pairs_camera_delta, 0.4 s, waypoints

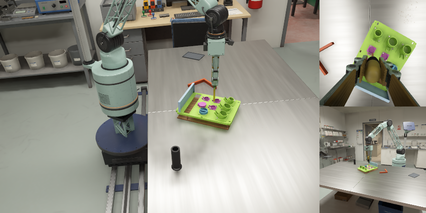R 295 -146 1496, 9 81 57, -13 58 -80, 34. Base. Camera 1708, -9 -82 -57

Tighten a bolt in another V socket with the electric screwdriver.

position x=+0 y=+5 z=+3 grip=-10 | base forward=+0 left=+0 turn_left=+0.0
